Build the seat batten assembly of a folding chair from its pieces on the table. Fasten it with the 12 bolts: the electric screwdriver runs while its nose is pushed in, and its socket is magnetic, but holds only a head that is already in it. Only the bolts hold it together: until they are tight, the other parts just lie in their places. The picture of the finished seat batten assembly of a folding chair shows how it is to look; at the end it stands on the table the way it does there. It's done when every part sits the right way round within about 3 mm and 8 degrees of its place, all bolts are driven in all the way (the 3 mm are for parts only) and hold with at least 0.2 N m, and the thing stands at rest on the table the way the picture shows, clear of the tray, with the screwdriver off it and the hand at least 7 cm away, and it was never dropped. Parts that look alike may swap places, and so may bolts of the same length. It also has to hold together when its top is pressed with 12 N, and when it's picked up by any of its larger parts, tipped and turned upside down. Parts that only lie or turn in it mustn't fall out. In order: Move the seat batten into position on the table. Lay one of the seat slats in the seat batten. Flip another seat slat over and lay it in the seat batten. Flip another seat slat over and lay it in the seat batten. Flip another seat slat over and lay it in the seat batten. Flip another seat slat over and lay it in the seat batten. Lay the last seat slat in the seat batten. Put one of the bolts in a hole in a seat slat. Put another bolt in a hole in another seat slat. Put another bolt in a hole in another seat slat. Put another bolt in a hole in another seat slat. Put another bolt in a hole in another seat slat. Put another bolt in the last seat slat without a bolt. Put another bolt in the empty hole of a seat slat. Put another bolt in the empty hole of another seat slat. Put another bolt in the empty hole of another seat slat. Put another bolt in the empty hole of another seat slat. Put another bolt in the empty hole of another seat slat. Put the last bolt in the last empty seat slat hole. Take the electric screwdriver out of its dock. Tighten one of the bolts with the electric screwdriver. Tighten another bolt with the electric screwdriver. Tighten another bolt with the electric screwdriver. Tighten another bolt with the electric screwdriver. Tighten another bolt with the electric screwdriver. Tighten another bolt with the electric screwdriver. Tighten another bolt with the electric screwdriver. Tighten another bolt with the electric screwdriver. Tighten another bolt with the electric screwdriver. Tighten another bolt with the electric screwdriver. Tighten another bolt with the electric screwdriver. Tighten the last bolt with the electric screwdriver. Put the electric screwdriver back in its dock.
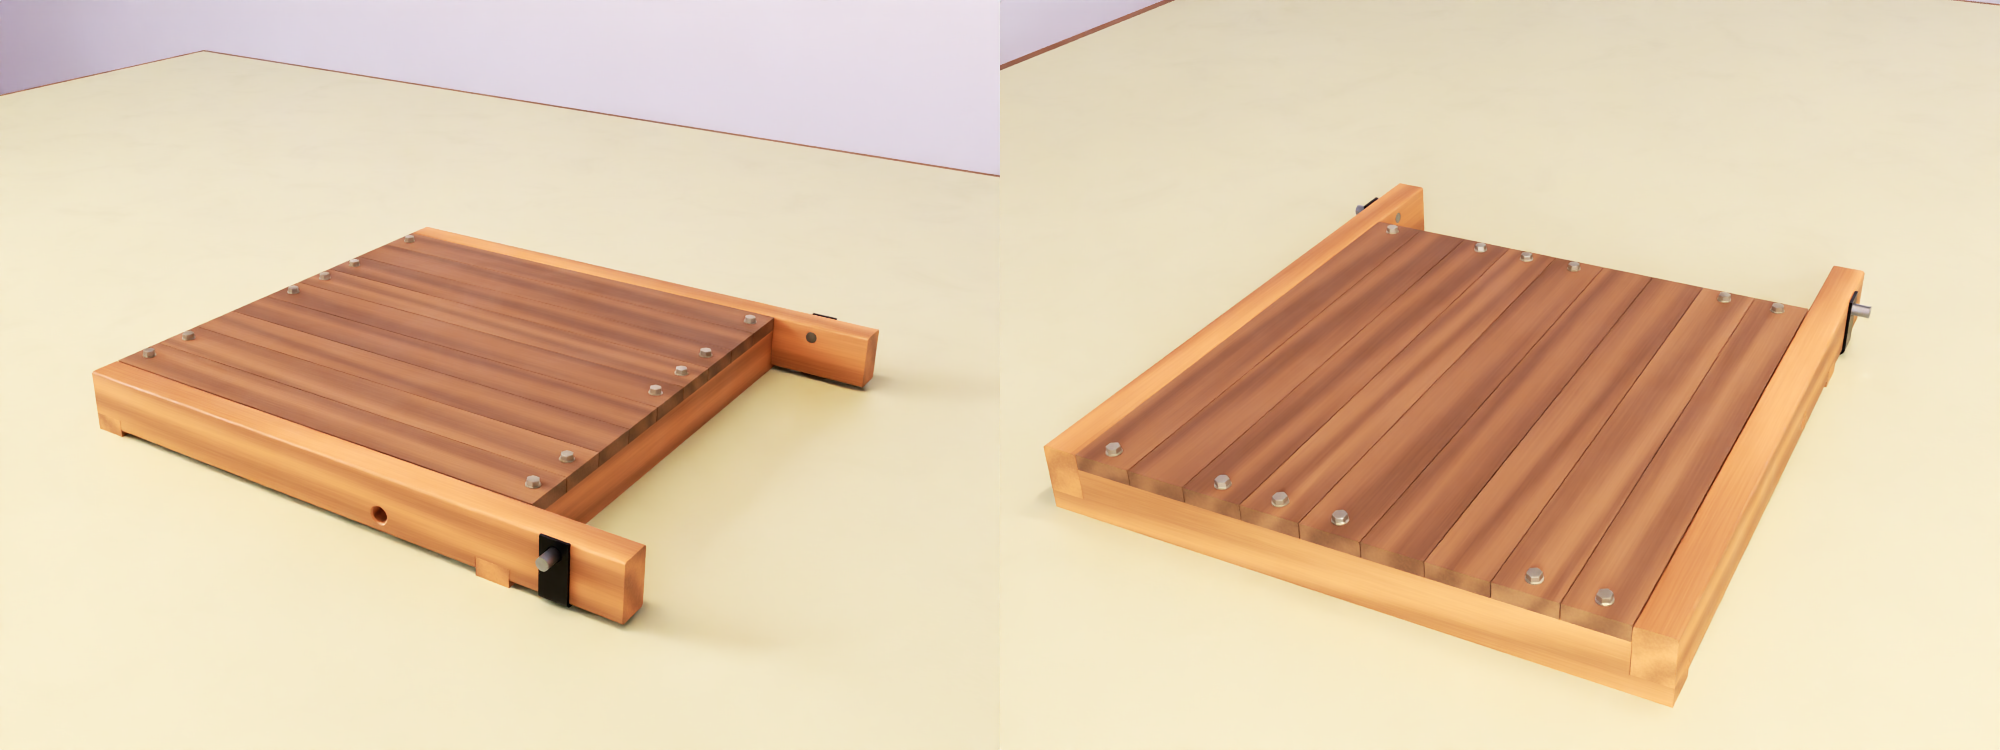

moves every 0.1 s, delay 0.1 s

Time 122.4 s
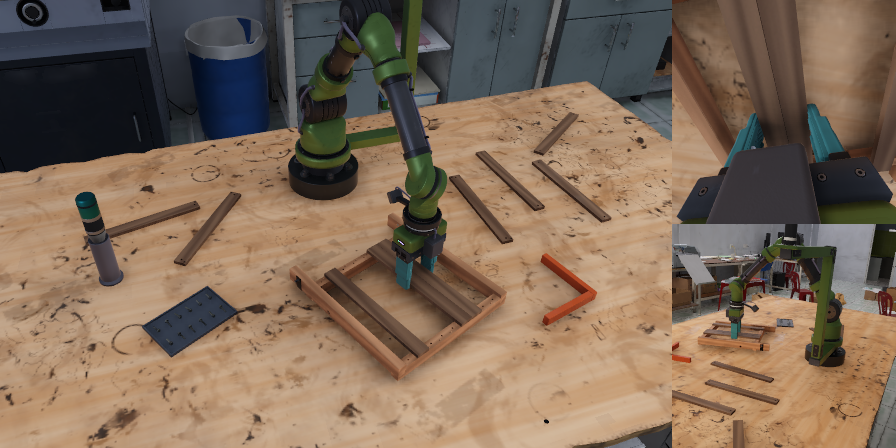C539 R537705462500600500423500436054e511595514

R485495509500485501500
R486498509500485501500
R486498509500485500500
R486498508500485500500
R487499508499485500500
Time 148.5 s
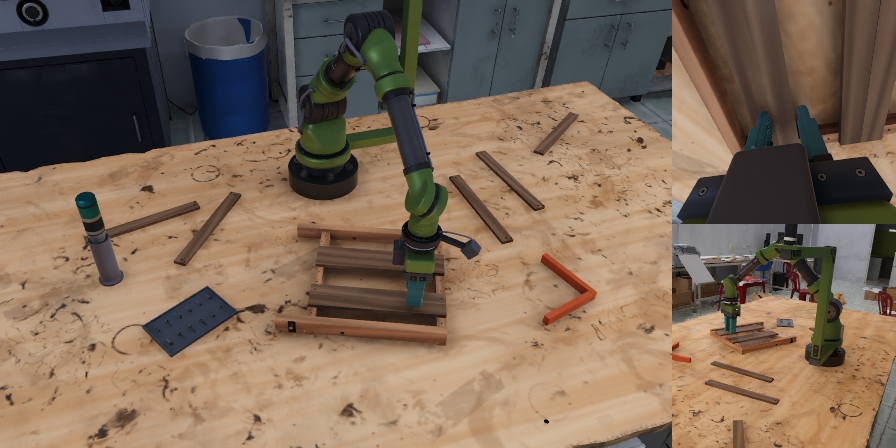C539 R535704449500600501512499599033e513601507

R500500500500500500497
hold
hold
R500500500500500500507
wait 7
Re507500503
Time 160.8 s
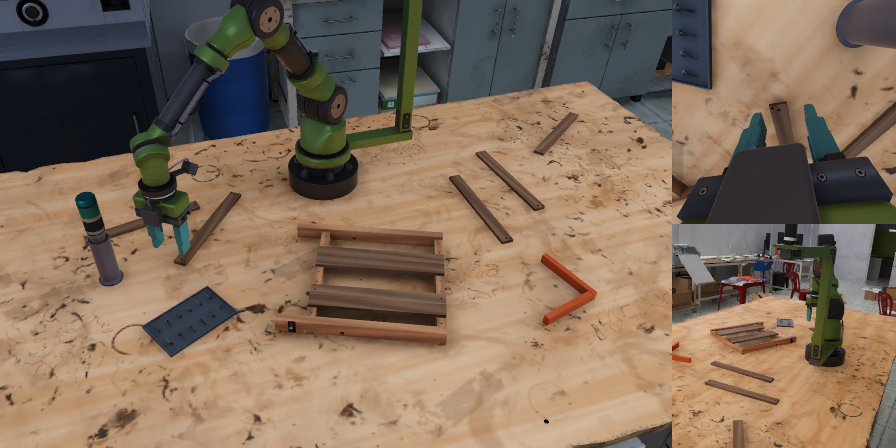C539 R416701480500600500406500534048e464595519

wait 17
R500501500500500500497
R501504500500500500496
R502508499500500500509
R504514498
R505519497500500499497
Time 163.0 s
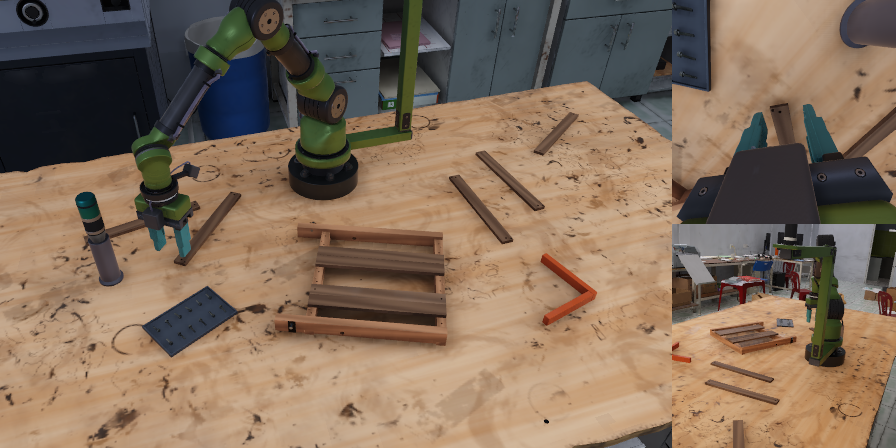C539 R416703480500600500406500534044e464596518

R504519497
R502516498
R501511500
R500508500
R500504500500500500497
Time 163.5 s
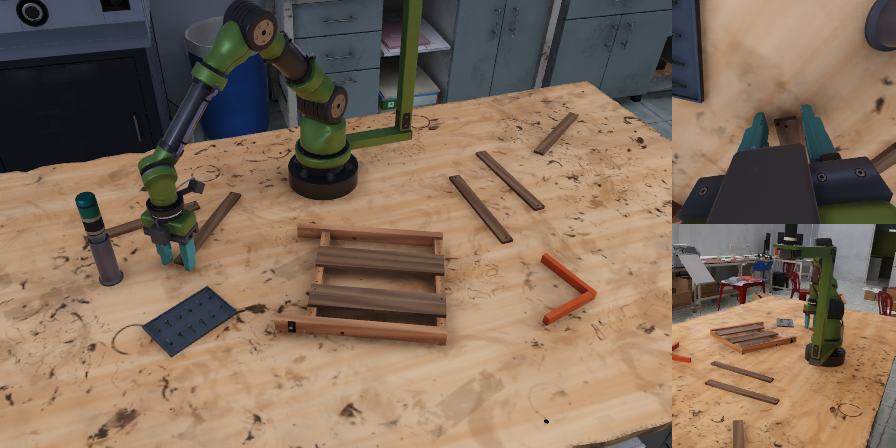C539 R418711479500600500406500534043e461600514

hold
R500500500500500501497
hold
R500500500500500500497
hold
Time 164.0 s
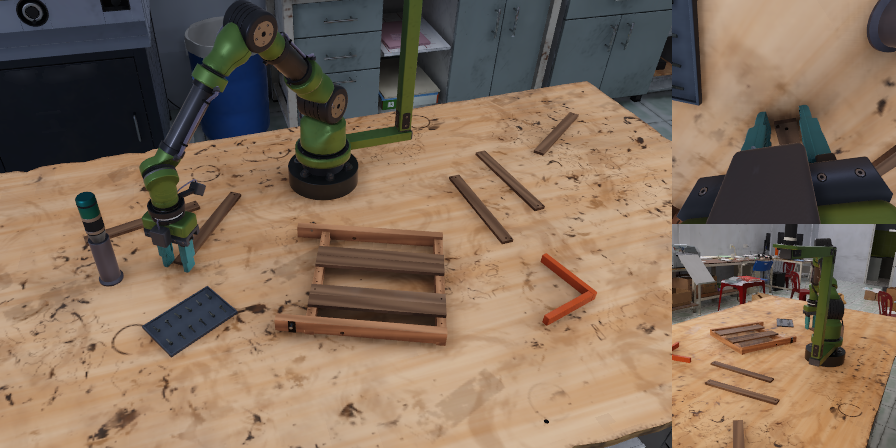C539 R418712479500600500406500534037e461600514

R500500500500500500497
hold
R500500500500500500497
hold
R500500500500500500497
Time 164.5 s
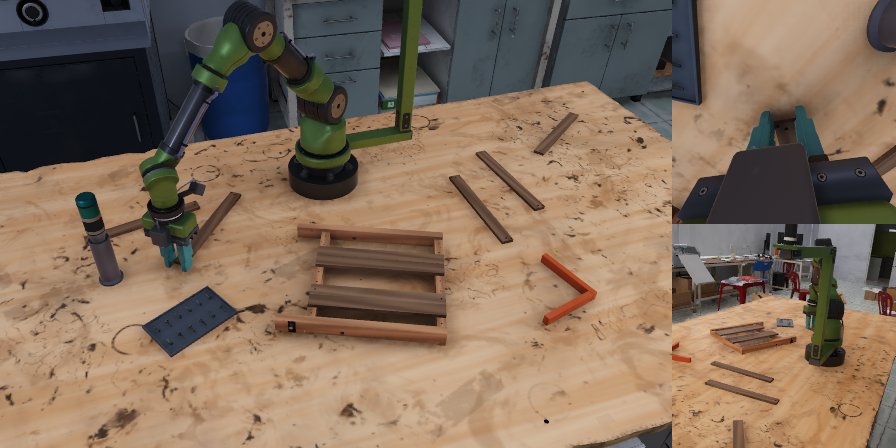C539 R418712479500600500406500534028e461600514

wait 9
R500497500
R500492500
R500487501501500499500
R500483501
R500476501502500499500
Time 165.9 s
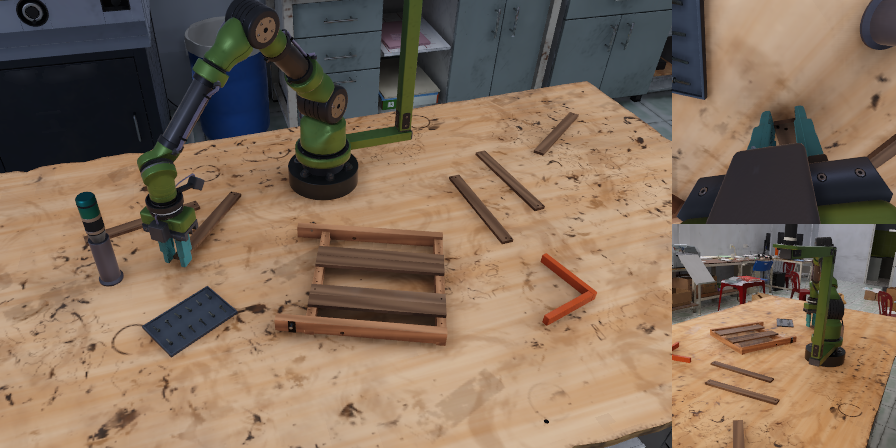C539 R418708480501600501406500534027e462599515

R500468502504500499500
R501463504505500499500
R502460505505501498500
R503459506506500497500
R502459507507500497500
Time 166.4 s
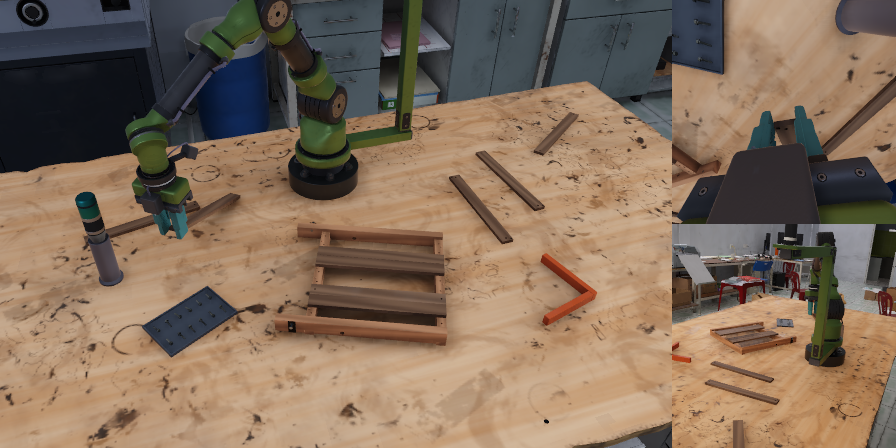C539 R419689481503600508406500535027e467593520

R503460509507500498500
R504460511507500498500
R505461513508500497500
R505463515508500497500
R505469514507500497500
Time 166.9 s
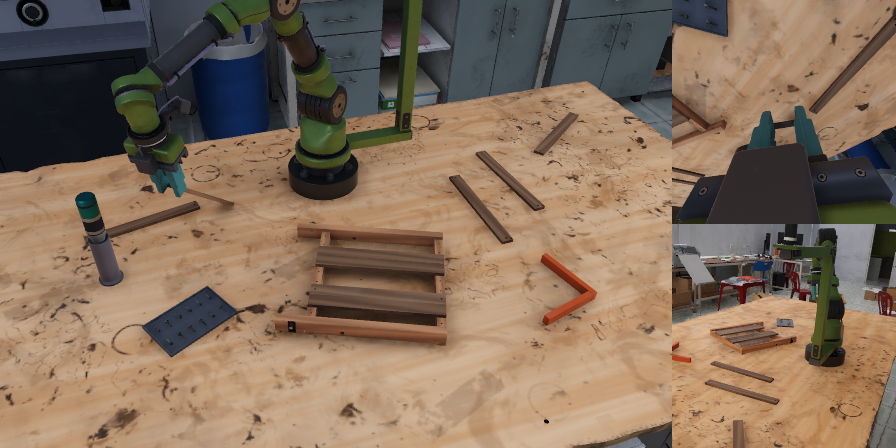C539 R421669486507598520406500535027e472590525

R505476513506500498500
R504483510505500498500
R502489506
R501495503502500499500
R500498501
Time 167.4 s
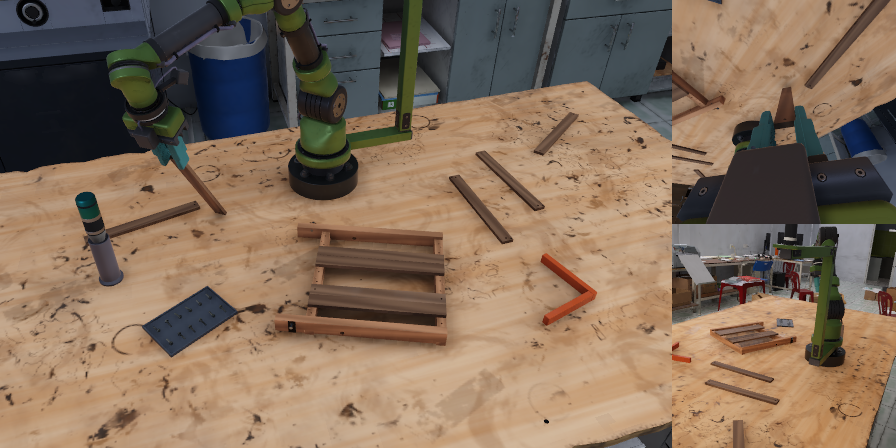C539 R423657493511595529406500535027e473588527

hold
hold
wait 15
R500498500499500501497
R500494501496500501500
R500488499492501503500
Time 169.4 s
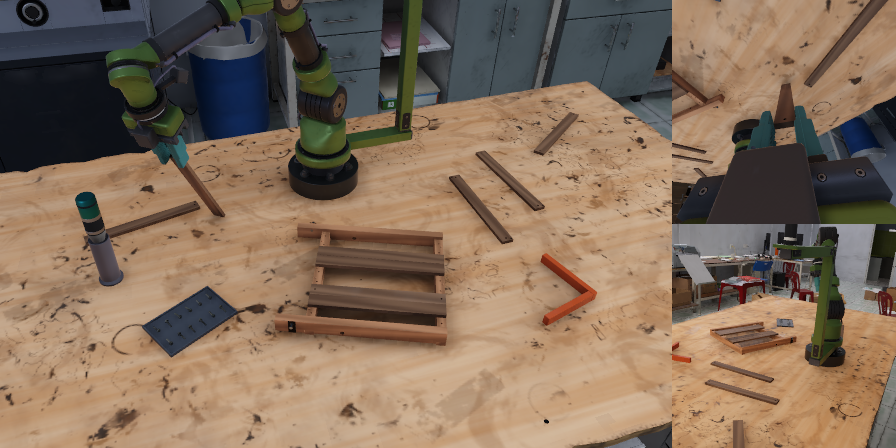C539 R423657493511595529406500535027e473588527

R499482495488502505500
R497483486487504507500
R493489476487508507500
R490494468486510507500
R489497465486511508500
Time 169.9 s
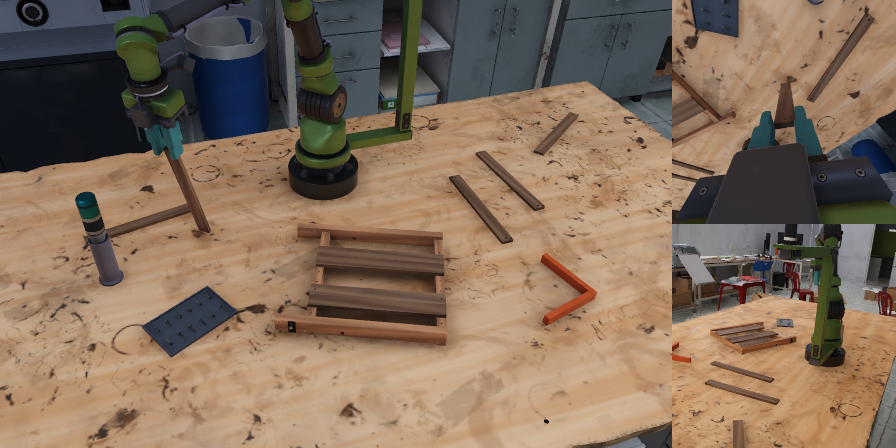C539 R421649487502600509409498541027e477585534

R489497464487511508500
R489496464487511507500
R489497466487510507500
R490498469488509507500
R494503478490507506500
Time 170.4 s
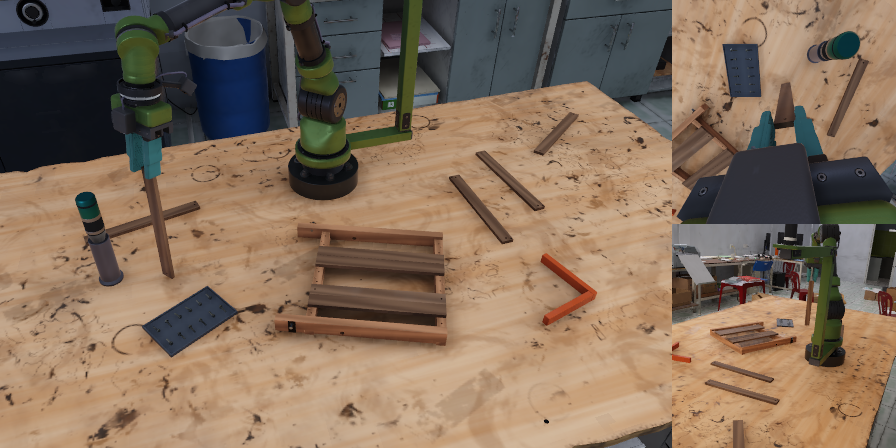C539 R416647470489599487418498558027e477586531

R499510491493504504500
R506512505497502502500
R513511516
R520512524502500499500
R524515529503500498500
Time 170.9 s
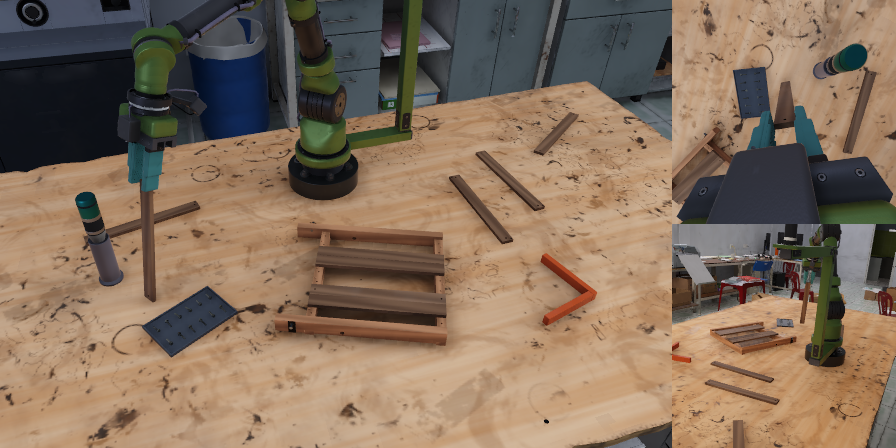C539 R416651465479595476424500565027e481584535

R525517531504500497500
R525520530505500496500
R524522529506500495500
R523525528507499495500
R522527527507499495500
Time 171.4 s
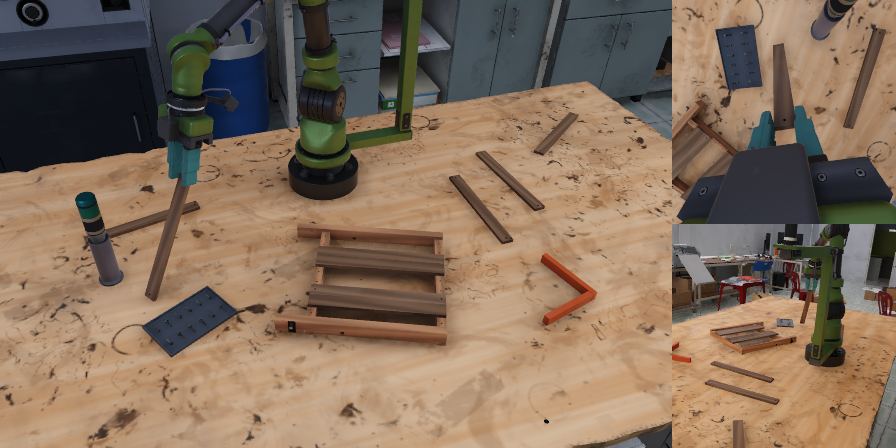C539 R429660481485597482424500565027e487581547

R520529525506500495500
R518532522506500495500
R515535519506500495500
R511537514506500495500
R506539507506500495500
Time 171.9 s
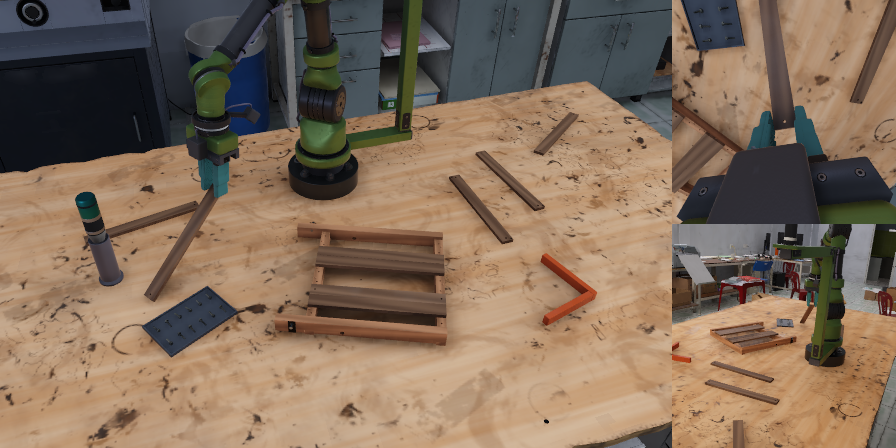C539 R440676493493599492424500565027e487581549

R502540503505500496500
R500541501503500497500
R500540500
R500538500501500500500
R500533500
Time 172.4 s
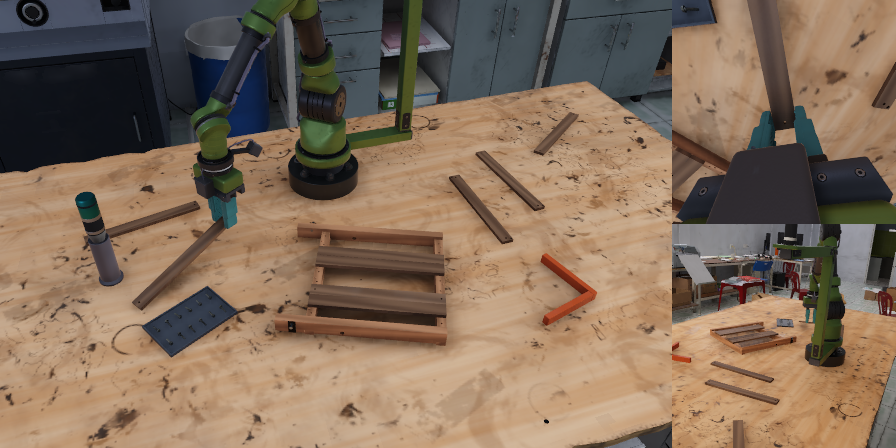C539 R441698495500600500424500565027e480585533

R500527500
R500520500
R500513500
R500507500
hold
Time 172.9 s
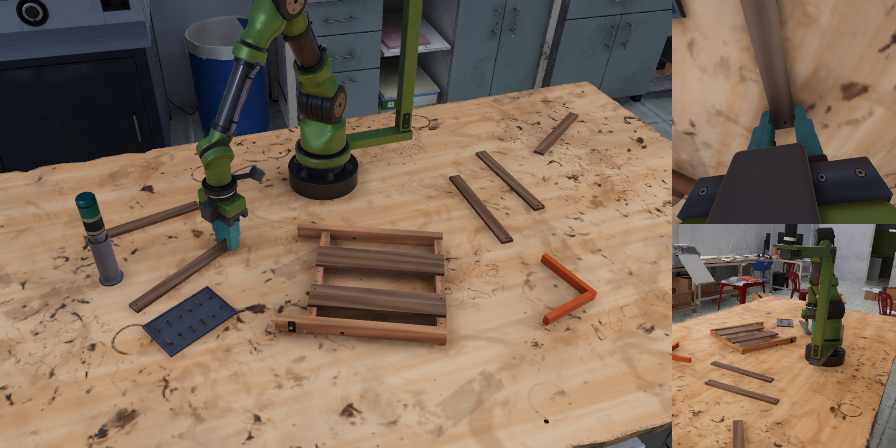C539 R441711495499600500424500565027e474589523

hold
hold
hold
R500502500500500500517
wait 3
R500499500
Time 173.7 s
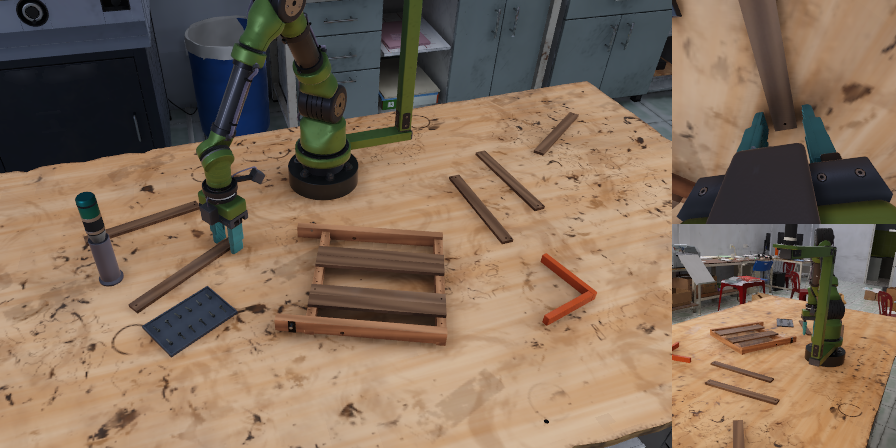C539 R441712495500600500424500565044e474590523

hold
hold
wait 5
Re504501496
hold
hold
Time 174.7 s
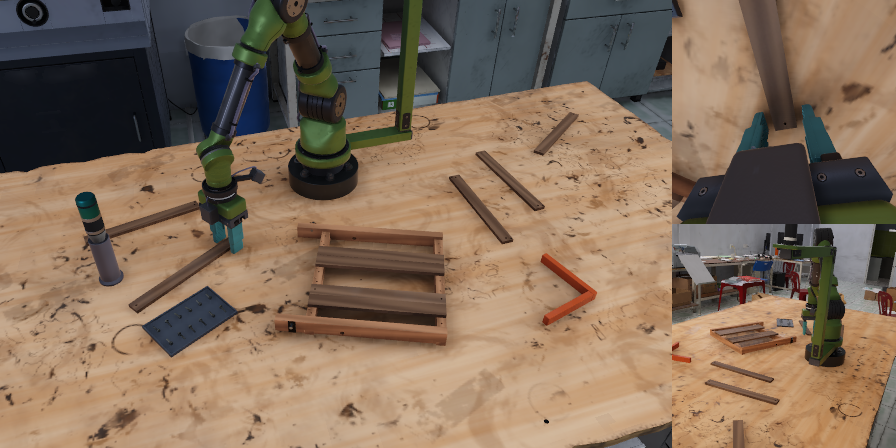C539 R441712495500600500424500565044e475590522

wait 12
R500500499500500500496
R497500496
R494500493
R490499489
R488499485500500500496
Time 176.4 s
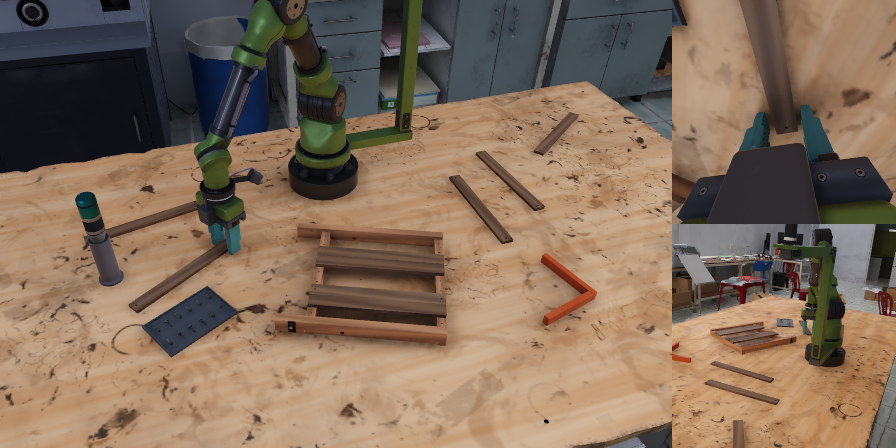C539 R440712493500600500424500565040e475590521

R488499484
R489499487
R492499491
R496500495499500500496
hold
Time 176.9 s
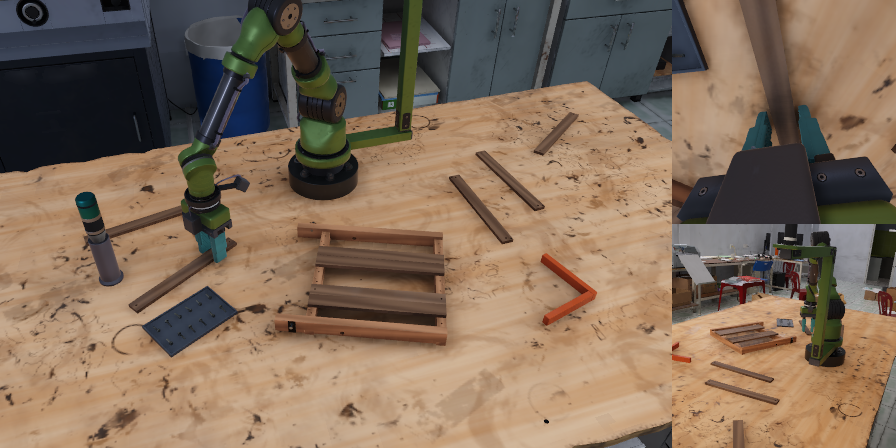C539 R434711487500600500424500565036e472593517

R500500499500500500496
hold
R500500500500500500496
hold
hold
